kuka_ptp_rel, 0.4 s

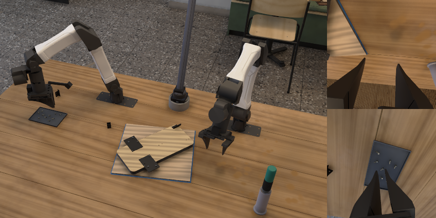R joints -47 16 98 66 91 15, 270 -516 72, 0 -2 -100, 89 46 -1, 15. L joints 11 -12 120 47 90 1, 334 245 107, 42 -9 -91, 18 98 -1, 63. Camera 1355 363 1150, -73 -24 -64, -32 95 1

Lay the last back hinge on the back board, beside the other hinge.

R: PTP_REL {A1 -16.99, A2 -1.61, A3 1.70, A4 0.00, A5 0.00, A6 6.12}
